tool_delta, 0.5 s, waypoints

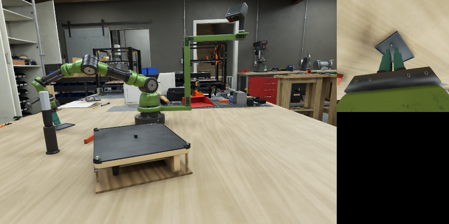R -614 267 1098, 19 97 15, -64 0 77, 11. Camera 301, -1 20 98, 100 3 0

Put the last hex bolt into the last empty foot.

R509500516501492503500
